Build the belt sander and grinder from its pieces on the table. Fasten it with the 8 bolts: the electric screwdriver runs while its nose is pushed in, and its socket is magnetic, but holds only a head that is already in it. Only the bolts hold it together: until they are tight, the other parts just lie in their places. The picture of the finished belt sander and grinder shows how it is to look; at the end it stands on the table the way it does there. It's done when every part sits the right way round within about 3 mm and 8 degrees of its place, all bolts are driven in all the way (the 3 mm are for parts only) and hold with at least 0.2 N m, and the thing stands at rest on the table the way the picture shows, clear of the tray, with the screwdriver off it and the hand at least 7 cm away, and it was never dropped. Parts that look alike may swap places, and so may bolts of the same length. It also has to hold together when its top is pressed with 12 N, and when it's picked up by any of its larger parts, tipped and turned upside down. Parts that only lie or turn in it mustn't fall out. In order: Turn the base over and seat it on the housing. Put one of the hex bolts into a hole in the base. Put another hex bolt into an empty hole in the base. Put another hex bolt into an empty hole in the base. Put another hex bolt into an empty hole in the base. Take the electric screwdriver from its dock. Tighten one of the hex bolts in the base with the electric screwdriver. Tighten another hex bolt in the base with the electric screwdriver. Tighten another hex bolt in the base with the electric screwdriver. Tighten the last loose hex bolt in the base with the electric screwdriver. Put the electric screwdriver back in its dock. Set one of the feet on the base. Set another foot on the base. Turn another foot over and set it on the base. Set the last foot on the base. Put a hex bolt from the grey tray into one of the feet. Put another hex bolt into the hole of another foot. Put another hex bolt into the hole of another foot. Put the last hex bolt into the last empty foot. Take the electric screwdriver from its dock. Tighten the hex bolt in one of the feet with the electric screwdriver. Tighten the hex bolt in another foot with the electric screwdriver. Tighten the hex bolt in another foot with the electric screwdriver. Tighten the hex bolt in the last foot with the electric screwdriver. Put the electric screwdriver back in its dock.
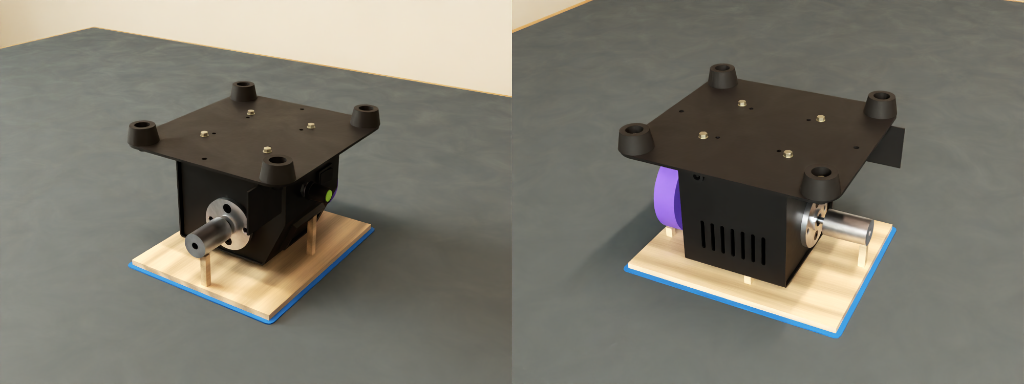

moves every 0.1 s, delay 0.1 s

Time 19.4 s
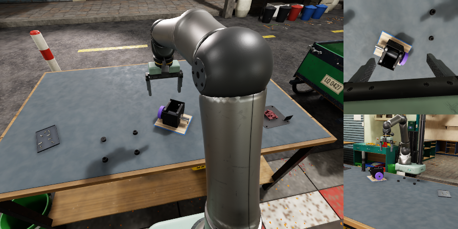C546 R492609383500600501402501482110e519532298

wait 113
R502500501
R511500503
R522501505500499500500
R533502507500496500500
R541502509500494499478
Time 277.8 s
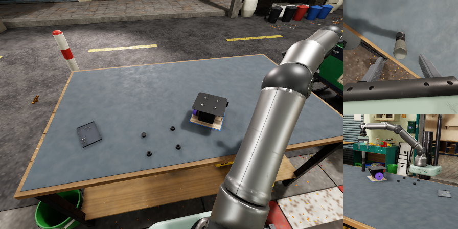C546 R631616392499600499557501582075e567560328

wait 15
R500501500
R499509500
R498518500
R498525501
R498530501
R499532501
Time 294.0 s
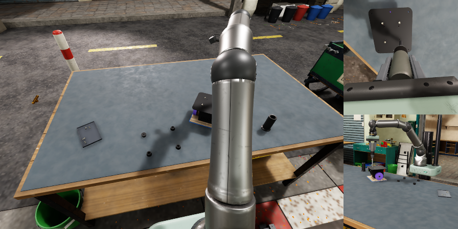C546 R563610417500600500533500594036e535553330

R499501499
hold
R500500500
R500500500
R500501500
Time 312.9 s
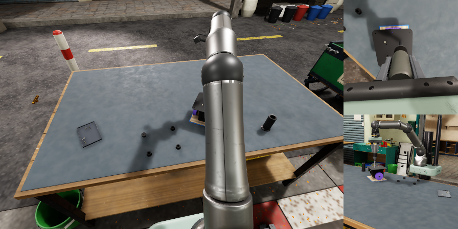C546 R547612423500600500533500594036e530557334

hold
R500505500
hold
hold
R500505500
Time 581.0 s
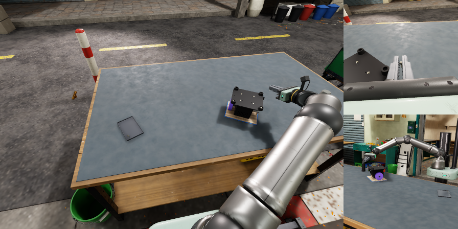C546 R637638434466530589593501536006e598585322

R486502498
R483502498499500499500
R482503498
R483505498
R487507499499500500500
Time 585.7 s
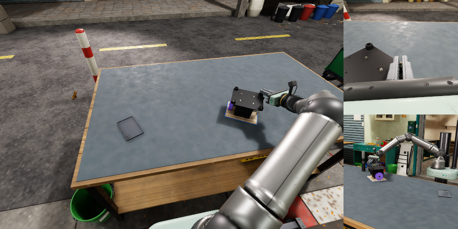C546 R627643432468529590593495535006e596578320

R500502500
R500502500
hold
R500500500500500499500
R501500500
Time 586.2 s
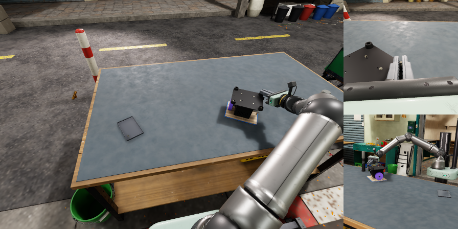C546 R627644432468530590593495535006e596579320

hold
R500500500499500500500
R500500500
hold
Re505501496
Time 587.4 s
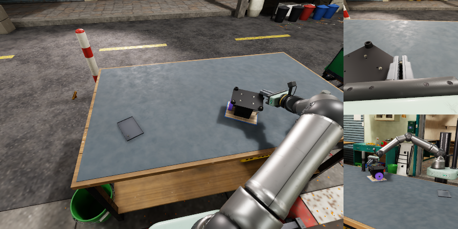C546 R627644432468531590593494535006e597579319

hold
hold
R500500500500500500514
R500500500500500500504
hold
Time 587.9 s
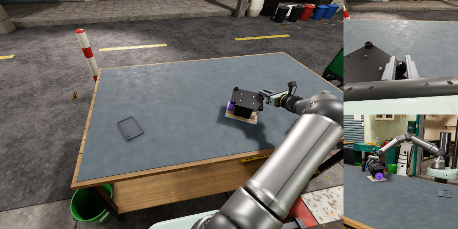C546 R627644432468531590593494535016e597579319

hold
hold
R500499500
R500497500
R500496500
R500496500
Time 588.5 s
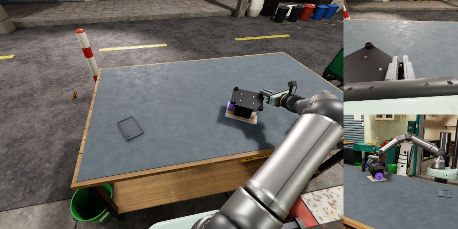C546 R627643432468531590593494535010e597578319

hold
R500499500500500500516
hold
hold
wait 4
Re506502495
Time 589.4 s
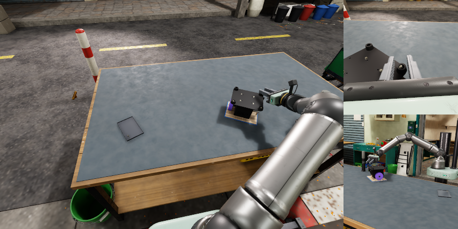C546 R627642432468531590593494535026e597578318

hold
hold
hold
hold
hold
hold
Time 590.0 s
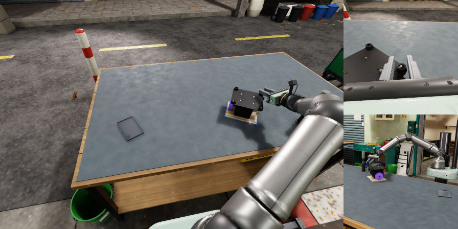C546 R627642432468531590593494535026e598578317

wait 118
R499493500
R499483500
R493473498499500499500
R485468494497499498494
R471477491495498497500
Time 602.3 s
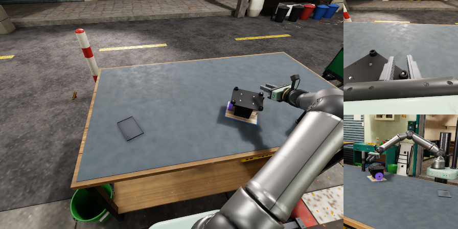C546 R624631431468533589593494536020e594569315

R458493489493499496500
R451504489493499496500
R450508488493498496500
R452511488492498496500
R452510488491498496500
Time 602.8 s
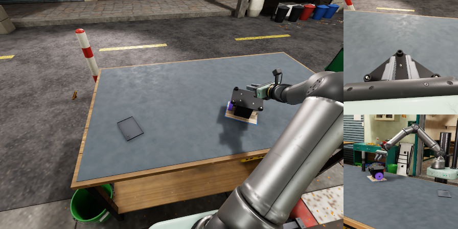C546 R598632424469547583592492539020e580553311

R452509487491498495500
R452509487491498495500
R453509486490497495500
R454511484489497495500
R453511485489498495500
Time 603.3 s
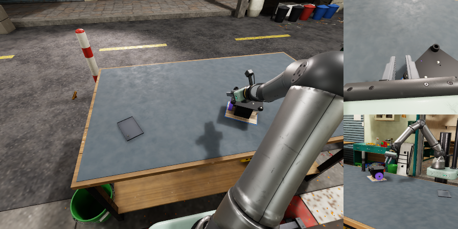C546 R571638417471564571589491545020e564543308

R453510487490498494500
R452511488489498494500
R452511487489498494500
R452512486489497494500
R454512485489497494500
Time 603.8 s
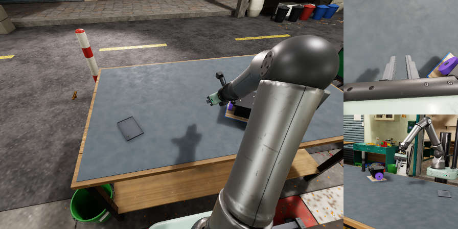C546 R545644409476580556586490550020e546538309

R455512484489498494500
R455511483489498494500
R454511484489498494500
R453511485488498494500
R452510487489498494500
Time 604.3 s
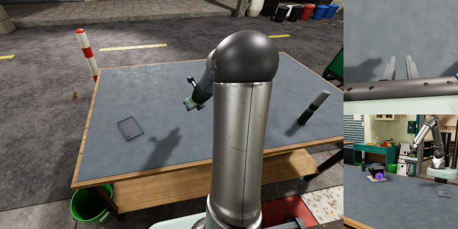C546 R519650400484592536582492556020e524537310

R451509488489498494500
R453509486489498494500
R455509485490498495500
R455509485491498495500
R455510485491498495500
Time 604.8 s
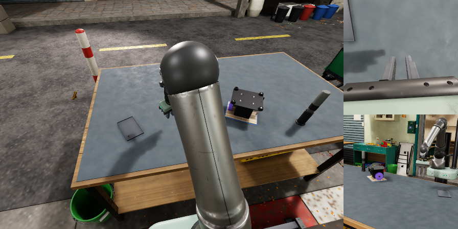C546 R492655393493598517579495561020e503542310

R455510485491498495500
R454510485491498495500
R454510485491498495500
R454509485492499496500
R454508485493499497500
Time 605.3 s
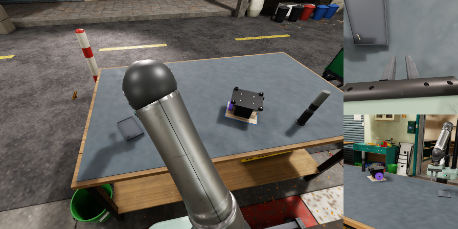C546 R467661384502600500577498564020e487551311

R454508485494498497500
R456511486494499497500e479519504
R461513487495499497500
R474515492
R486515495499500500500
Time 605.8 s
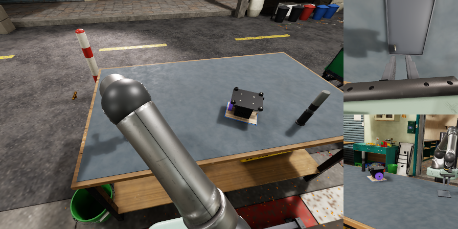C546 R445667377508599491575500566020e475562313

R495509499
hold
R500500500
hold
hold
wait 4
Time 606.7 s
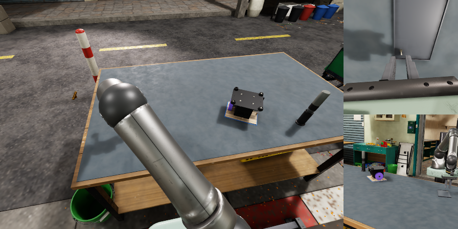C546 R444670377507599491576501565020e474563313

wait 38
R500502501
R501504501499499500500
R501505501
R501505501
R501506501
R501506501500499500491
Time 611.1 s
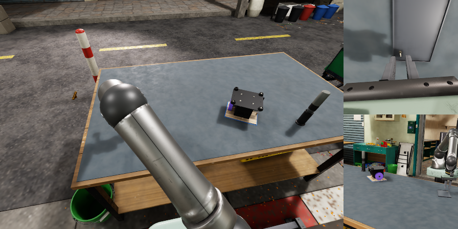C546 R444672377507599490575501566020e474565315

R500505500
R500505500
R500506500
R500506500
R500504500
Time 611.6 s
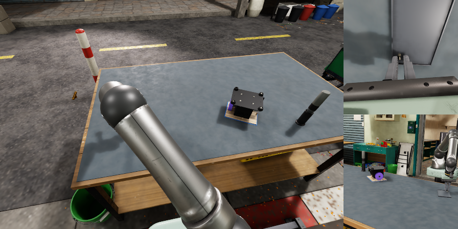C546 R444675377508599490574501567011e473567316

R500503500
R500503500
R500503500
hold
R500502500500500500489
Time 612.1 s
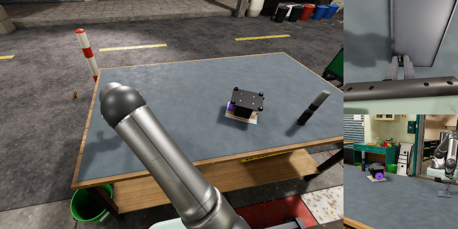C546 R444677378508599490574501567011e473567316

hold
hold
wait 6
Re491504493
hold
hold
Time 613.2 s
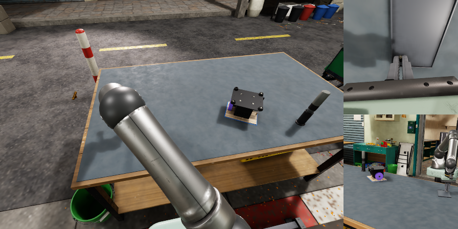C546 R445677378507599490574501567006e471568314

hold
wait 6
R501500501
R502497502
R503495504
R503498505
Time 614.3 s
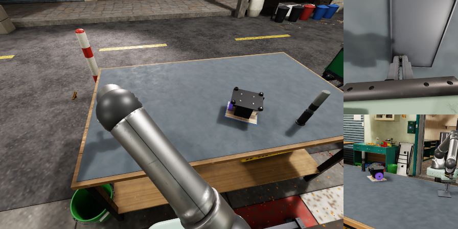C546 R445676378508599490574501567006e471568314

R503502504
hold
R500502500
hold
R500502500
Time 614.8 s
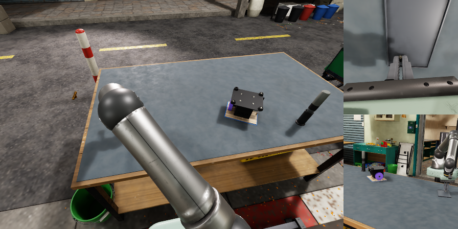C546 R446676379508599490574501567006e471568315

hold
R500501500500500500514
R500501500500500500508
hold
hold
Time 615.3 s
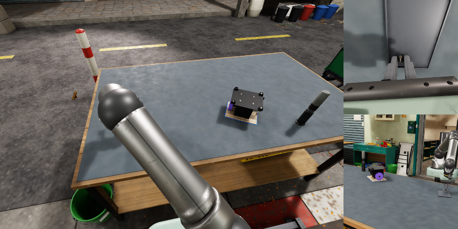C546 R446677379507599490574501567014e471568315

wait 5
Re497502498
hold
hold
R500500500
R498492501
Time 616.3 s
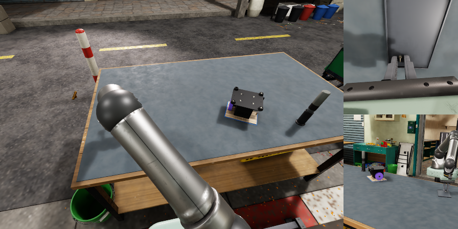C546 R446676379507599490574501567014e471569315

R496483503
R494483506
R494488508
R496494505
hold
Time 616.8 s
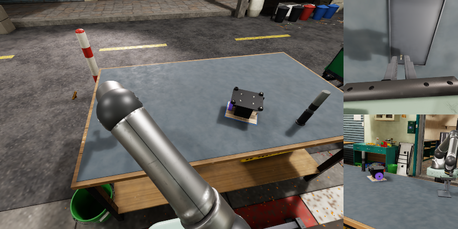C546 R443670382507599490574501567014e471568315

hold
hold
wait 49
R500501500500501500500
R500503501500503500500
R500504501500504500500
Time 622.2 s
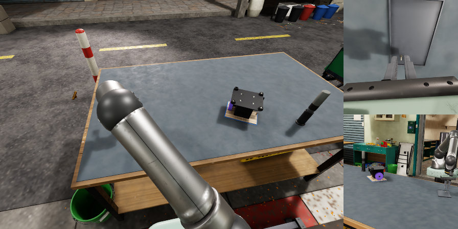C546 R443670382507599490576501565014e471568315

R501505501500505500500
R501505501500505500500
R500506501500505500500
R500506500500505500497
R500505500500503500507
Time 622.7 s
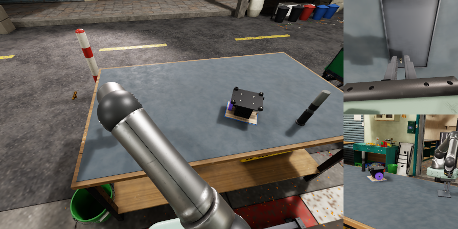C546 R443673383506599489582501557012e470570316

R500505500
R500506500
R500506500
R500504500
R500503500
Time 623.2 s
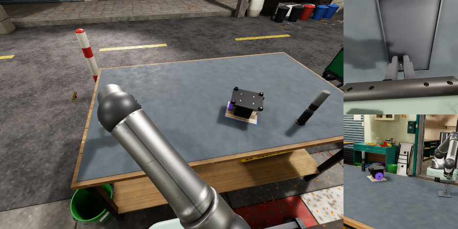C546 R443676383506599489582501557011e470572316

R500503500
R500503500
hold
R500502500500500500489
hold
hold
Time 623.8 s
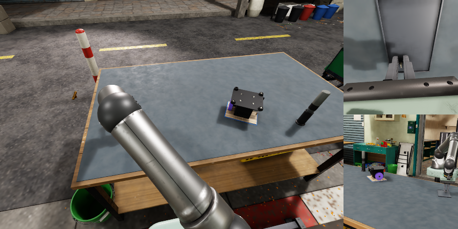C546 R443676383506599489582501557006e470572317

hold
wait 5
Re496502497
hold
hold
hold
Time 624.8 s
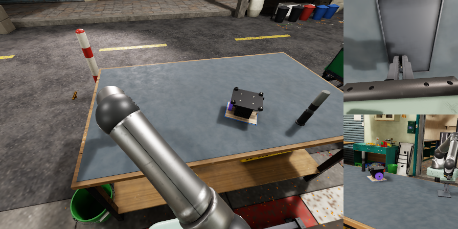C546 R443677383506599490582501557006e469572316

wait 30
R500499500
R501490500500498499500
R506481502500495499500
R521480508499487498500
R536484514498479496500
R541488515497476495500
